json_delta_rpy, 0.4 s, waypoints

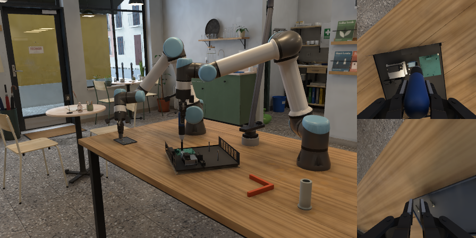R 549 -562 49, 25 35 -91, -52 -74 -42, 12. L 453 -73 221, 5 -4 -100, -61 -79 0, 32. Camera 1423 1109 567, -61 -76 -22, -78 63 -3

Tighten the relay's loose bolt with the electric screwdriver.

{"right": {"position": {"x": 0.0, "y": 0.0, "z": 0.1}}, "left": {"position": {"x": -1.1, "y": 1.8, "z": 0.0}, "rotation": {"roll": -0.1, "pitch": -0.1, "yaw": 0.0}, "grip": 0.00}}
